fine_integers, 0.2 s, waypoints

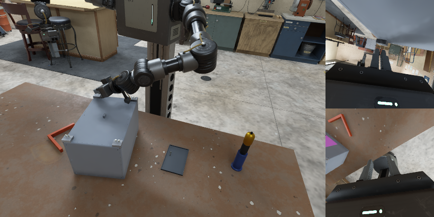R 469 -333 284, 11 21 -97, -19 -96 -23, 39. L 546 47 224, 0 -88 -47, 100 3 -4, 6. Base. Camera 1058 660 678, -72 -38 -58, -50 87 5
46924,-33250,28391,-29038,2985,-1248,3938,54579,4717,22361,15236,16050,-9600,608,0,0,0

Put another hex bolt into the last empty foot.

46919,-33251,28392,-29037,2985,-1244,3938,54912,4700,22144,15236,16052,-9591,10,-10,3,1
